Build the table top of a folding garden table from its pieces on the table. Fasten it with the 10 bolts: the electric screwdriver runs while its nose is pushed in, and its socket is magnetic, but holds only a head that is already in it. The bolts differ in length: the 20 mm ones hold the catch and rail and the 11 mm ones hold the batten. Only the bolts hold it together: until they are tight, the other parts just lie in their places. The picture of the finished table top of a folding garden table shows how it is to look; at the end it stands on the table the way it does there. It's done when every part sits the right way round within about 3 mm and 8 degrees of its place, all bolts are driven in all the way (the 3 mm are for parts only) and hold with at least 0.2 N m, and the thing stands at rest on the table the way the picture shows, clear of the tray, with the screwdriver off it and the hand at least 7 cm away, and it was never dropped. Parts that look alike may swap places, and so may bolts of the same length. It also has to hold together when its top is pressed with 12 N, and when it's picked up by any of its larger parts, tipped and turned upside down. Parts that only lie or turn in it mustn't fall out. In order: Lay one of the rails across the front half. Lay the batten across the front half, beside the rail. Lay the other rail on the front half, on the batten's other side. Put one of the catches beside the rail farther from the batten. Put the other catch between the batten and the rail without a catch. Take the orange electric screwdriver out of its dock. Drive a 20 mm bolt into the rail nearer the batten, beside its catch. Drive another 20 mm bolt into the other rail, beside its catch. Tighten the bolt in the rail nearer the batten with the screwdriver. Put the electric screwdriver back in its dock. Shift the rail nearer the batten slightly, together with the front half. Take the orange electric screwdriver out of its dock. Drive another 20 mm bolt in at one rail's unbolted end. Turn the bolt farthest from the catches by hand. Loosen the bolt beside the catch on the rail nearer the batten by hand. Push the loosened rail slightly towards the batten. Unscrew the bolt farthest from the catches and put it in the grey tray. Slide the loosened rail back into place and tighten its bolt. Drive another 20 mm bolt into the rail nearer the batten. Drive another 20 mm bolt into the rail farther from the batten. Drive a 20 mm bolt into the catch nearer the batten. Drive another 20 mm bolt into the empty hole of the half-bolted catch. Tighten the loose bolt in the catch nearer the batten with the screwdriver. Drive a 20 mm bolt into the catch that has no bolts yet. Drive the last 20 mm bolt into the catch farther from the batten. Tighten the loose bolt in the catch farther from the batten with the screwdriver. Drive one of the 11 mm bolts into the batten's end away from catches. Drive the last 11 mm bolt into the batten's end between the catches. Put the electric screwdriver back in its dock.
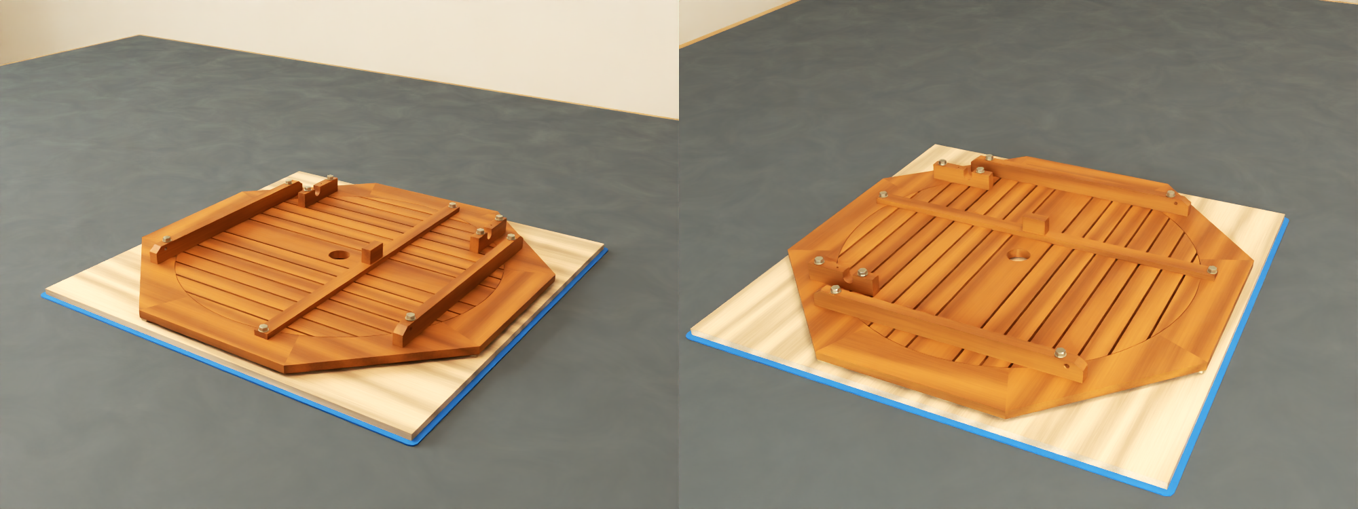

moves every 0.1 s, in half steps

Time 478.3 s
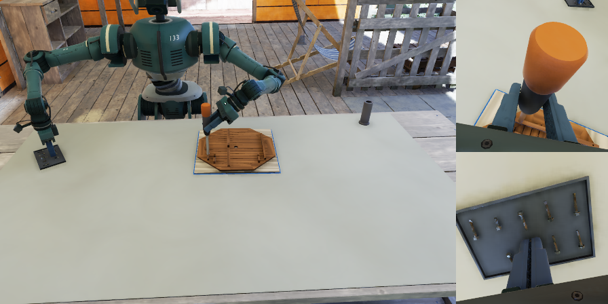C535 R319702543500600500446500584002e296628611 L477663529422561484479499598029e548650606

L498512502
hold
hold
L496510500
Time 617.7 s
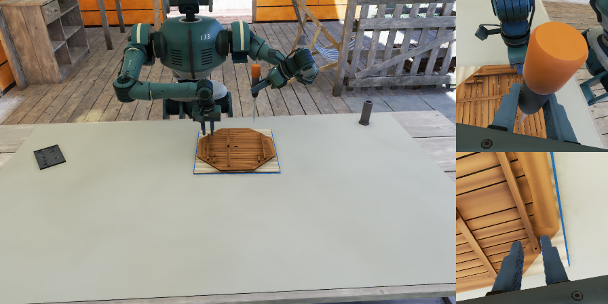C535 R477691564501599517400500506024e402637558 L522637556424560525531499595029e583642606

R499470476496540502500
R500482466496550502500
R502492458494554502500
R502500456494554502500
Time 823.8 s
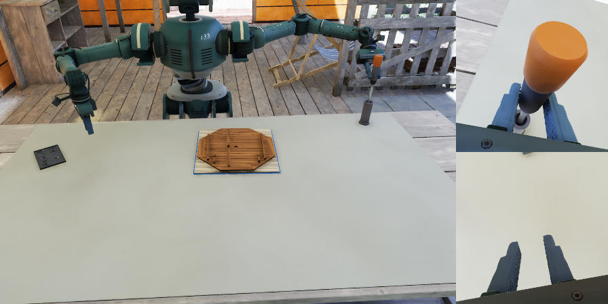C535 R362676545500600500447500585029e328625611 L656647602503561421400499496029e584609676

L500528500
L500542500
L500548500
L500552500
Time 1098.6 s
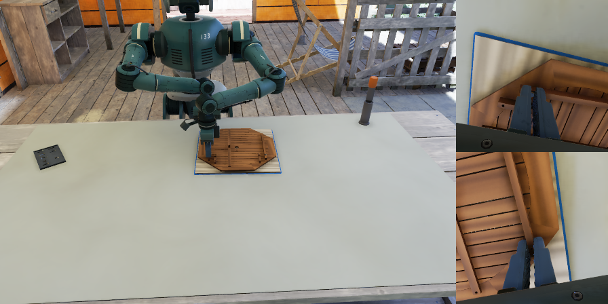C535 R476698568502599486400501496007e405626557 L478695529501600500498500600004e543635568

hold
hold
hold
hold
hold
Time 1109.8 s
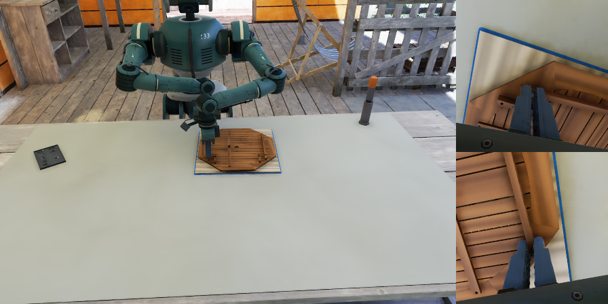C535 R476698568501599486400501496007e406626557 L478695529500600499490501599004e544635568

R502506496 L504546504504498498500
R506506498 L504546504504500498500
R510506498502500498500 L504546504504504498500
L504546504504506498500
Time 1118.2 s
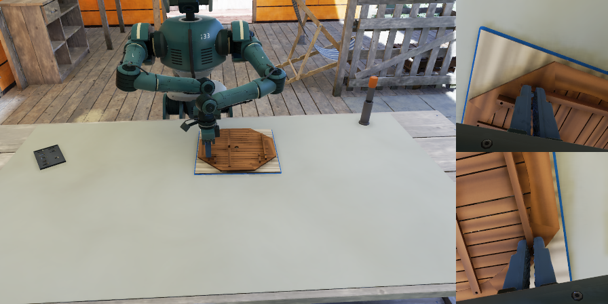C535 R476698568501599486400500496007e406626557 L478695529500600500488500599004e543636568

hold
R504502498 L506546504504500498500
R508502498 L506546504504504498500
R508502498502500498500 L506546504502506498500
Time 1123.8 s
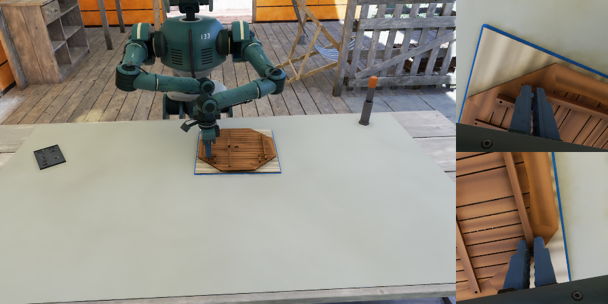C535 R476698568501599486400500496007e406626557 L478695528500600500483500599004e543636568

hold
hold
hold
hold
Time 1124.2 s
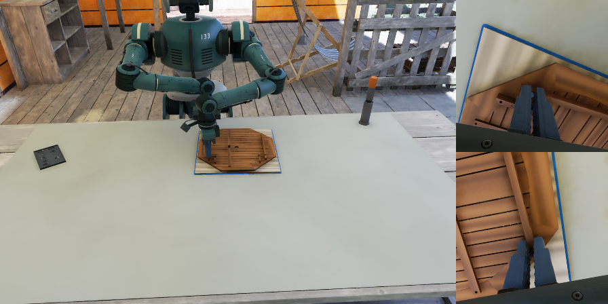C535 R476698568501599486400500496007e406626557 L478695528500600500483500598004e543636568

hold
hold
hold
hold
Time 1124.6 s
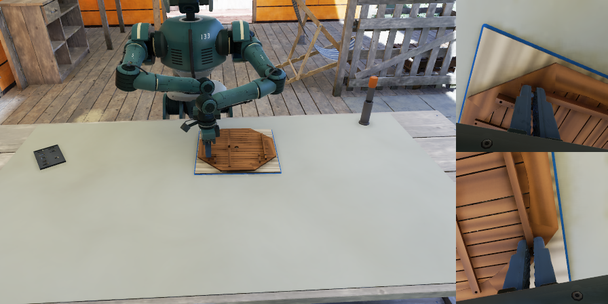C535 R476698568501599486400500496007e406626557 L478695528500600500483500598004e543636568

hold
hold
hold
R496494498500502502500
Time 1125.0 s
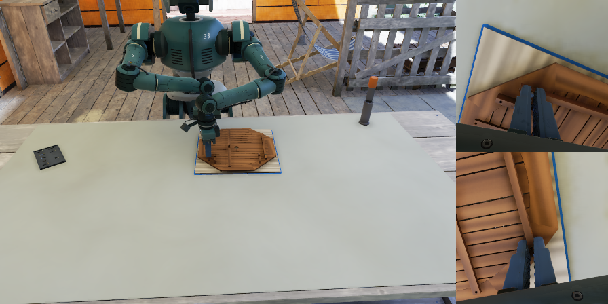C535 R476698568501599486400500496007e406626557 L478695528500600500483500598004e543636568

R502502498
R502504498500502500500
R502502498
R506502498 L506546504504500498500
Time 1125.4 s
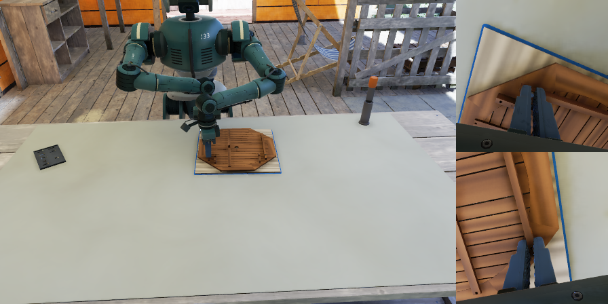C535 R476698568501599485400500496007e406626557 L478695528500600500482500598004e543636568

R510502498502500498500 L506546504504504498500
R510502498 L506546504504506498500
L506546504504506498500
R506496498
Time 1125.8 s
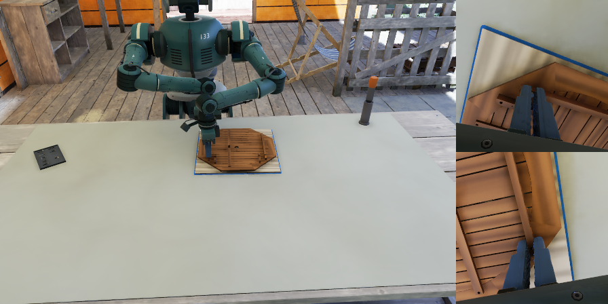C535 R477698568501599486400500497007e407626557 L478695529500600500485500599004e544636568

R504488498
R504486498502500500500 L506546504502502498500
R502486498
R500486498 L506546504502498498500
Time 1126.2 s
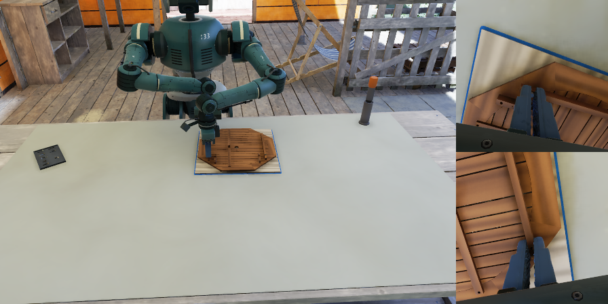C535 R477698568500599486400500497007e407626557 L478695528500600500487500599004e544636568

R494488496 L506546504504496498500
R490488496500500502500 L506546504504494498500
R488488495 L506546504504492498500
R490488496 L506546504502492498500
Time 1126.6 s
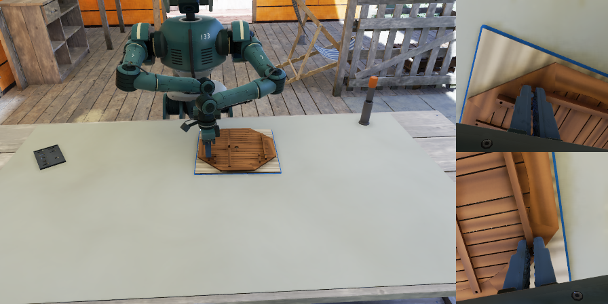C535 R476698568501599486400500496007e406626557 L478695528500600500484500599004e543636568

L508548504502492498500
R496494496500502502500
R502502496
R504504496500502500500 L506548504504496498500
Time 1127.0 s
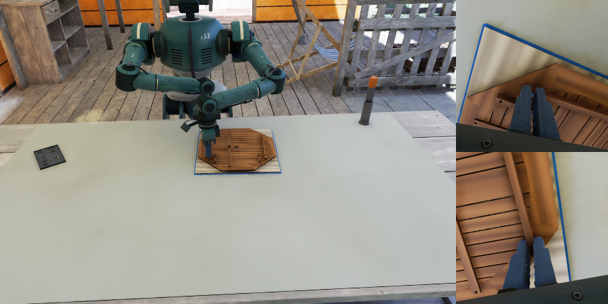C535 R476698568501599486400500496007e406626557 L478695528500600500481500598004e544636569

hold
R506502496 L506548504504500498500
R510502496 L506548504504504498500
R510502496500500498500 L506548504504506498500
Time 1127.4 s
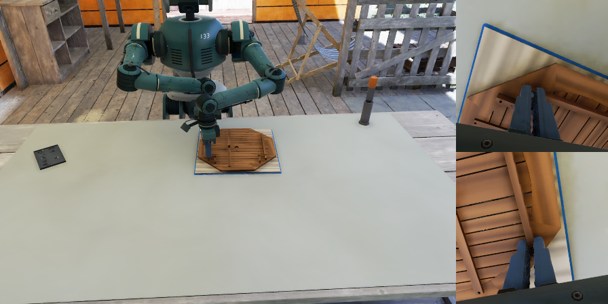C535 R477698568500599486400500497007e407626557 L478695528500600500482500598004e544636569

L504548504504506498500
R506496496
R504488496
R504486496500498500500
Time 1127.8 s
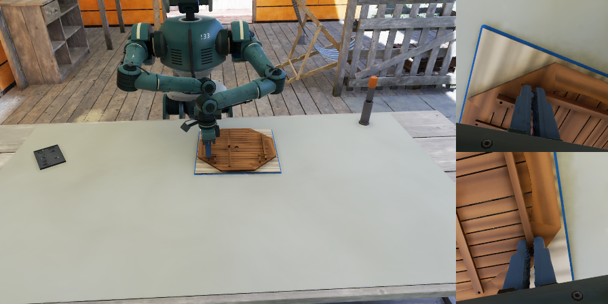C535 R477698568500599486400500497007e407626557 L478695528500600500484500599004e543636568

L506548504502502498500
R500488496 L506546504502500498500
R494488496 L506546504502496498500
R490488496500500500500 L506546504504494498500
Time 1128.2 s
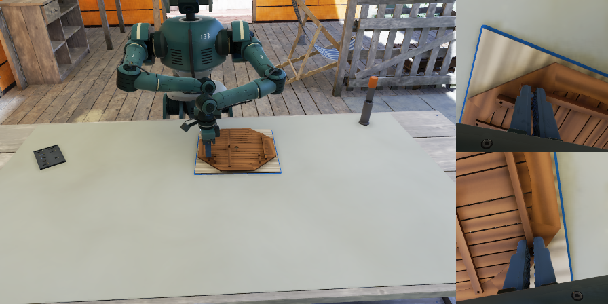C535 R477698568501599486400500496007e406626557 L478695528500600500484500599004e543636568

R488490495500502502500 L506546504504492498500
R490490496 L506546504502492498500
L508546504502492498500
R496496496500502502500
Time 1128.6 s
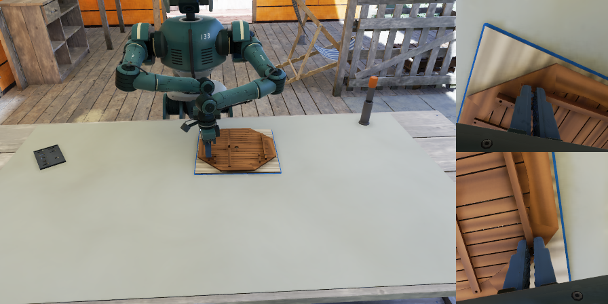C535 R476698568501599486400500495007e405626557 L478695528500600500480500598004e543636568

R500502498
R502504498500502500500
hold
R504502498 L506546504504500498500
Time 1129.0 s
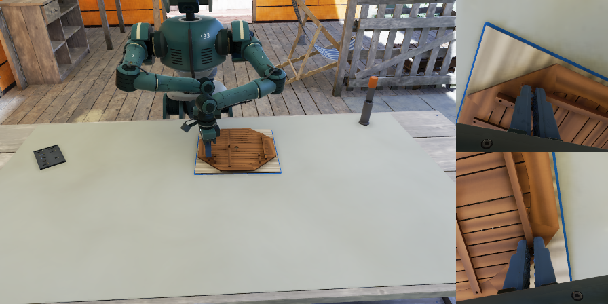C535 R476698568501599486400500496007e406626557 L478695528500600500479500598004e544636569

R508502498 L506546504504502498500
R508502498 L506546504504506498500
L506546504504506498500
R504496496 L506546504504504498500
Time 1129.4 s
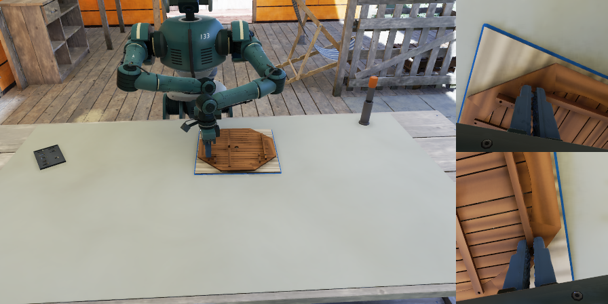C535 R477698568500599486400500497007e407626557 L478695528500600500482500598004e544636569

R502488496
R502486496
hold
R498488496
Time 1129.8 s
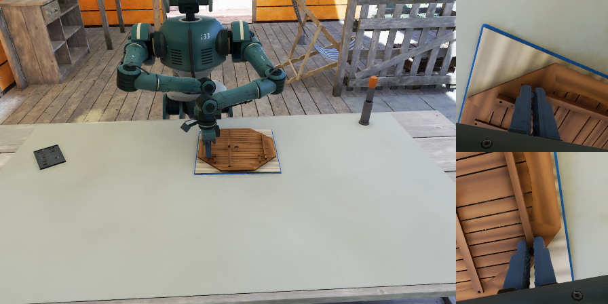C535 R477698568501599486400500497007e407626557 L478695528500600500483500598004e544636568

R492488496500500502500 L506546504502496498500
R488488495 L506546504502494498500
R486488495 L506546504502494498500
L506546504504494498500
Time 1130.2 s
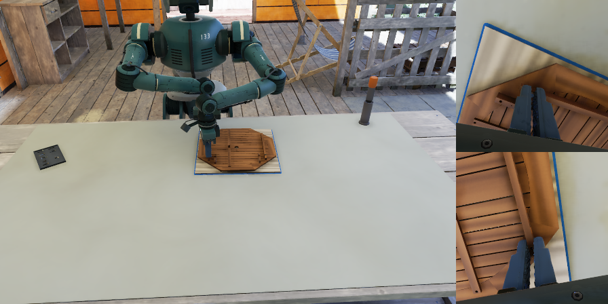C535 R476698568501599487400501495007e405626557 L478695528500600500480500598004e543636568

L508546504504492498500
hold
hold
hold
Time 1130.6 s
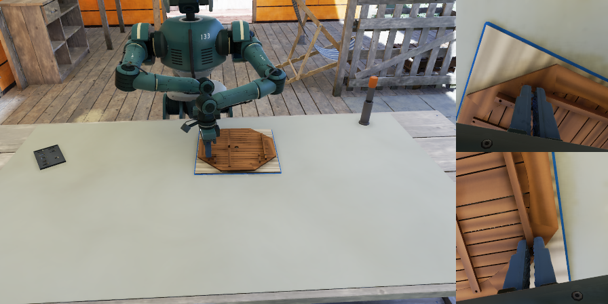C535 R476698568501599487400501495007e405626557 L478695528500600500478500598004e543636568

hold
hold
hold
hold
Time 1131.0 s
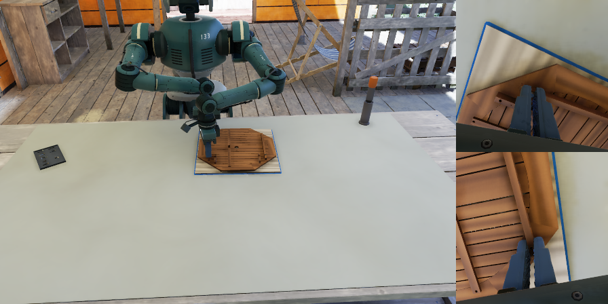C535 R476698568501599487400501495007e405626557 L478695528500600500478500598004e543636568

hold
hold
hold
R490490496
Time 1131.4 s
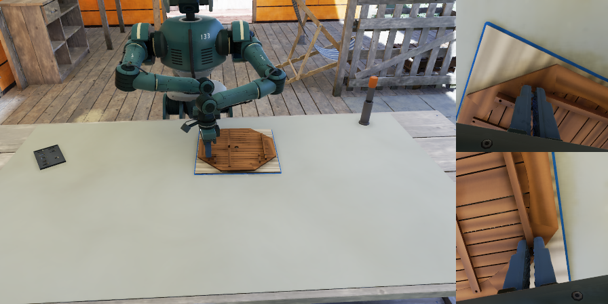C535 R476698568501599487400501495007e405626557 L478695528500600500478500598004e543636568

hold
hold
R492494496
R498500496500502502500
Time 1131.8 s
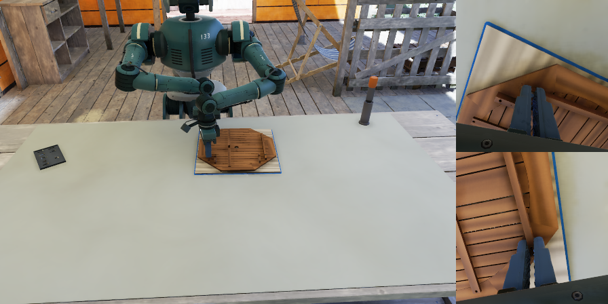C535 R476698568501599487400501495007e405626557 L478695528500600500478500598004e543636568

R502504496
hold
R502504496
R506504496500500500500 L506546504504502498500
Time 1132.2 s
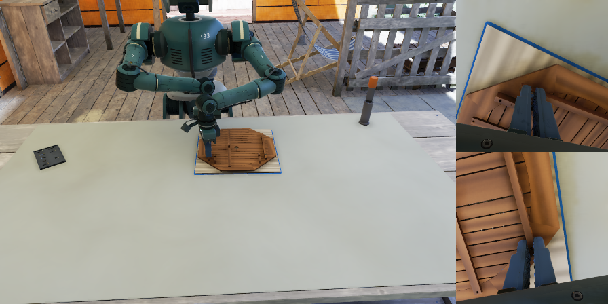C535 R477698568501599486400500496007e406626557 L478695528500600500477500597004e543636569

R510502496500500498500 L506546504504506498500
L506546504504506498500
R504498496 L506546504502506498500
R502490496500500500500
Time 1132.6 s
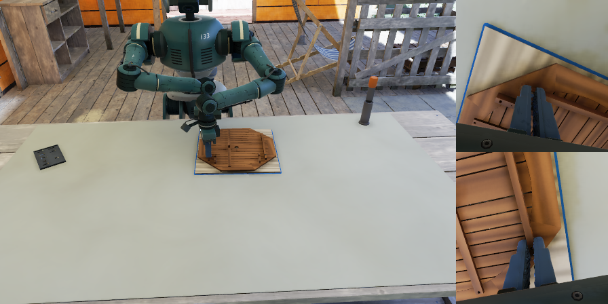C535 R477698568501599486400500496007e407626557 L478695528500600500481500598004e544636569

R502486494
L506546504504500498500
R500488494
R494488494500500500500 L506546502504496498500
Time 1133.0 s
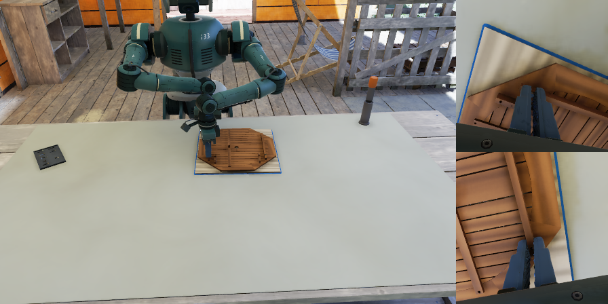C535 R477698568501599486400500497007e407626557 L478695528500600500482500598004e544636569

R490488496500500502500 L506546502504494498500
R488488495 L506546502502492498500
R488488495 L506546502502492498500
L506546504502492498500
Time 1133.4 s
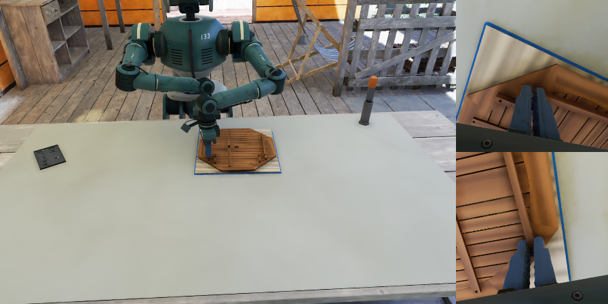C535 R476698568501599486400501495007e405626557 L478695528500600500478500598004e543636568

R494492496
R500500496500502502500
R502502496 L506546504504496498500
R500502496500502500500 L506546502504496498500
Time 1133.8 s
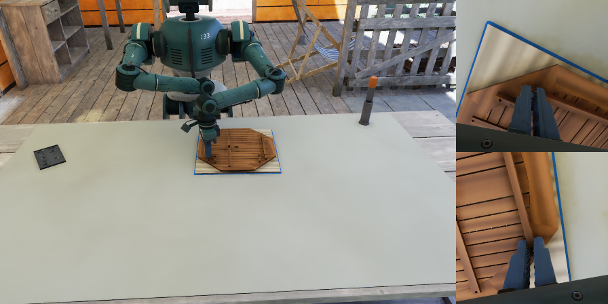C535 R476698568501599486400500496007e406626557 L478695528500600500476500597004e543636569

R502502496 L506546504504498498500
R508502496 L506546504504502498500
R510502496 L506546504504506498500
R506502496500500498500 L504548504504506498500
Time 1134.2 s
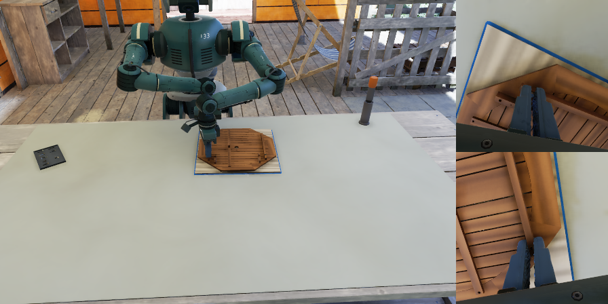C535 R477698568500599486400500497007e407626557 L478695528500600500477500597004e544636569

R504498496 L504548504504506498500
R502488496500498500500
R502486496
R502486496
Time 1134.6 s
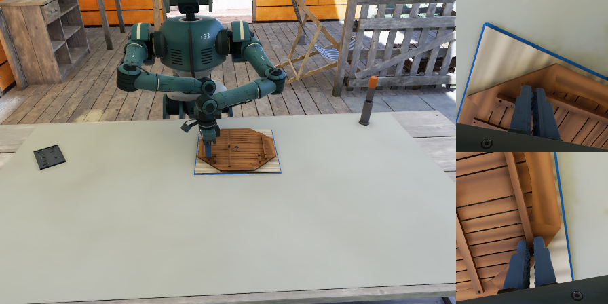C535 R477698568500599486400500496007e407626557 L478695528500600500480500598004e543636568

R500486496 L506548502502498498500
R494486496500500500500 L506546502502496498500
R490486496 L506546502502494498500
R488486495500500502500 L506546504502494498500
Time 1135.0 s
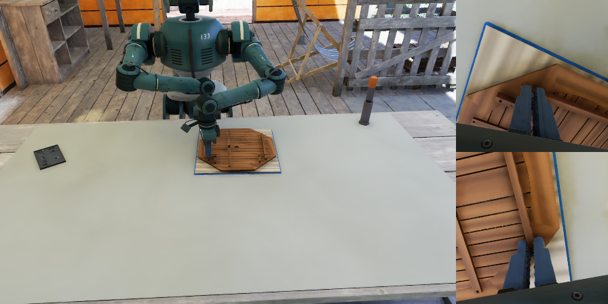C535 R476698568501599486400500495007e406626557 L478695528500600500478500598004e543636568

R490486496 L506546504502492498500
R490486496500502504500 L506546504502492498500
R494490496 L506546504502492498500
R500498496500502502500
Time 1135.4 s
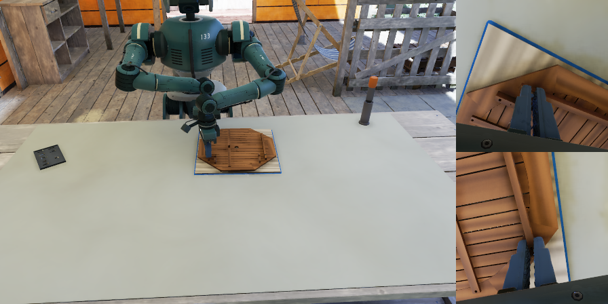C535 R476698568501599487400500495007e405626557 L478695528500600500475500597004e543636568

R502502496500502500500
R502502496
R504502496 L506546504504500498500
R508502496500502498500 L506548504504504498500
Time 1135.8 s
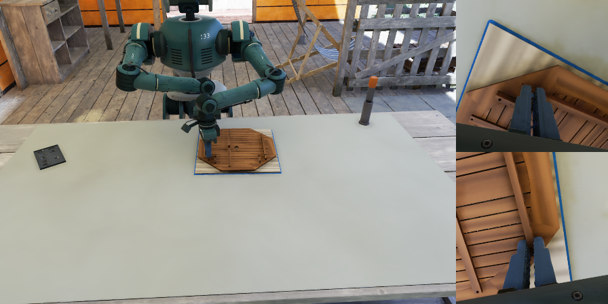C535 R477698568501599486400500496007e406626557 L478695528500600500474500597004e544636569

R508502496 L506548504504506498500
L506548504504506498500
R504498496 L506548504504506498500
R502490498500498500500
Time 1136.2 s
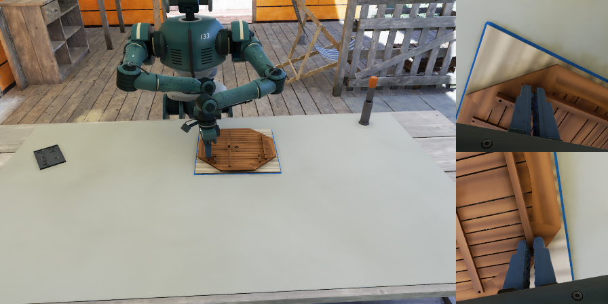C535 R477698568501599486400500497007e406626557 L478695528500600500478500597004e544636569

R500486498
hold
R498486498500500500500 L506548504
R494486498500500502500 L506546504502496498500
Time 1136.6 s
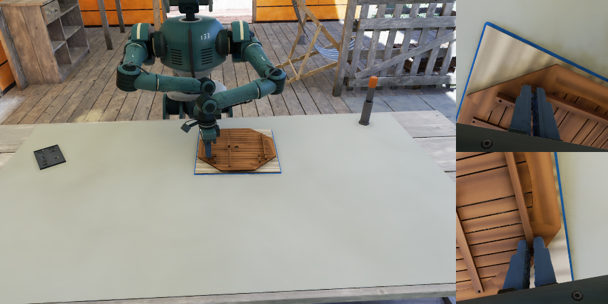C535 R477698568501599486400501496007e406626557 L478695528500600500478500598004e543636568

R488486497 L506546504502494498500
R486488497 L506546504504492498500
R488488495 L506546504504492498500
R490488496500502504500 L506546504502492498500
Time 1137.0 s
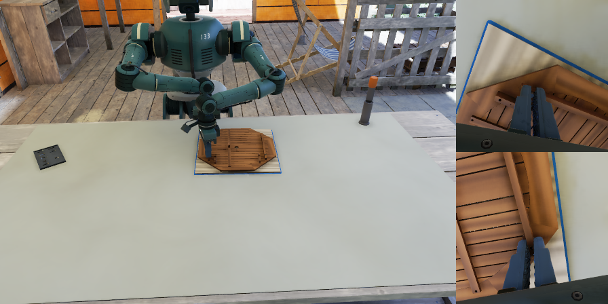C535 R476698568502599486400501495007e405626557 L478695528500600500474500597004e543636568

hold
hold
L506546504504496500500
hold
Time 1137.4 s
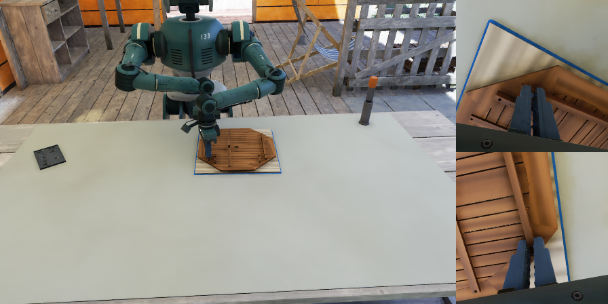C535 R476697568501599486400500495007e405626557 L478695528500600500473500596004e543636568

hold
hold
hold
hold
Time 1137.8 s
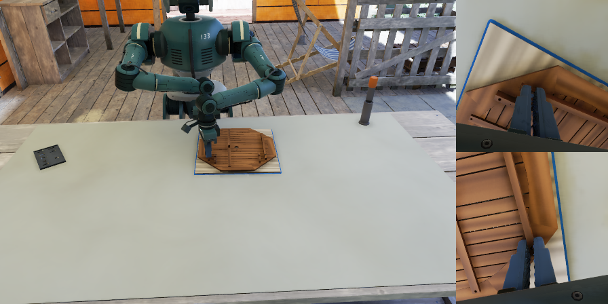C535 R476697568501599487400500495007e405626557 L478695528500600500473500596004e543636568

hold
hold
hold
hold
